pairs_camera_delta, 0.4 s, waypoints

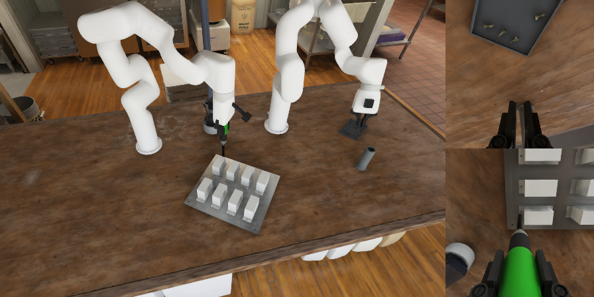R 3 -84 984, 0 70 71, -42 65 -63, 34. L 645 -124 1165, -1 90 43, 96 13 -26, 8. Camera 1624, 0 -70 -71

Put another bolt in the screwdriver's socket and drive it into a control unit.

R: position x=+0 y=-1 z=-1 grip=-34 | L: position x=+38 y=-27 z=+51 rotation rx=+0.5 ry=-26.5 rz=-22.0 grip=+1
